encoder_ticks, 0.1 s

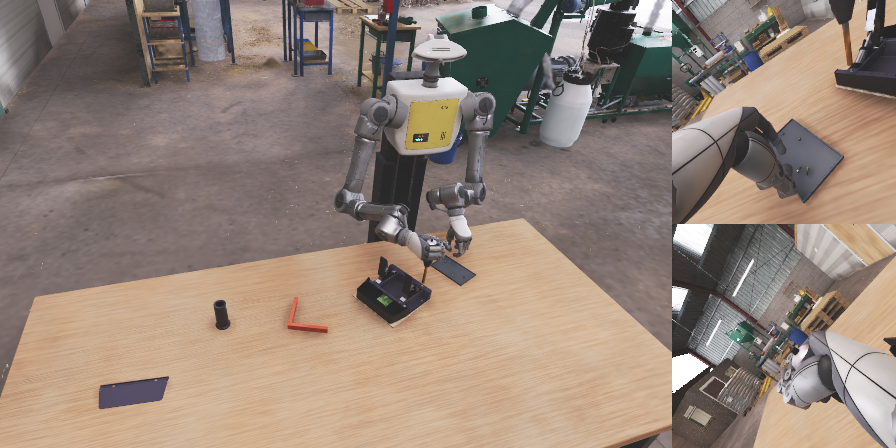R joints 13 21 -8 108 57 -29 61, 695 -171 987, 33 94 1, 94 -33 2, 0, tips 22 61 116, 21 38 76, 6 37 76, -9 34 70. L joints 21 0 -50 104 -15 -96 62, 538 -47 815, 1 -8 -100, -99 -13 0, 7, tips 17 -34 122, 19 -67 123, 7 -47 80, -11 -43 71. Torso joints 733. Base. Camera 1684 -879 1892, -78 24 -58, 27 96 4
2200,2288,1958,3276,2698,1722,2745,0,22,61,116,21,38,76,6,37,76,-9,34,70,2292,2046,1483,3228,1873,960,2757,7,17,-34,122,19,-67,123,7,-47,80,-11,-43,71,733,0,0,2048

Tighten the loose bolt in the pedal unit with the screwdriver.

2203,2279,1966,3287,2669,1704,2767,0,23,69,112,22,46,60,7,46,64,-10,45,60,2292,2045,1482,3227,1872,960,2757,7,17,-35,122,19,-67,123,7,-46,80,-11,-43,71,733,0,0,2048
